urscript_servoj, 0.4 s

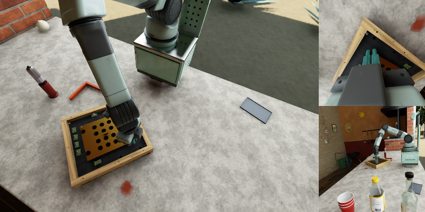R joints 13 58 34 107 -55 33 -41, 453 76 71, 0 3 -100, 99 13 0, 6. Camera 604 231 644, -51 -19 -84, -44 89 6
servoj([0.2325, 1.0058, 0.5938, 1.8649, -0.9612, 0.5796, -0.7080])
rq_move(239)

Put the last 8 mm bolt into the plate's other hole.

servoj([0.1474, 0.9944, 0.5332, 1.8549, -0.9907, 0.6102, -0.6359])
rq_move(254)
